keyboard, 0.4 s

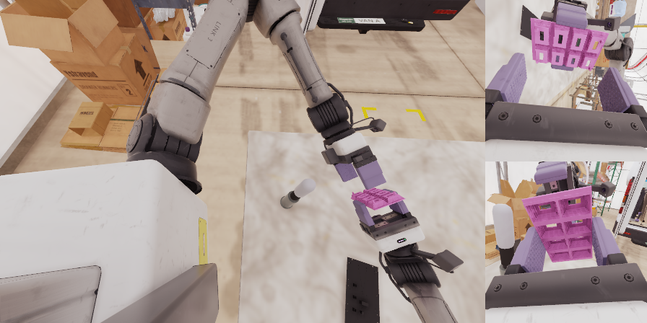R 316 389 77, -43 -35 84, 89 -31 32, 60. L 280 368 129, 43 34 -84, -16 -88 -44, 94. Base. Camera 1375, 0 91 42, 100 0 0

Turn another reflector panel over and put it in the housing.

R> x6 L> d11 f9 s22 j1
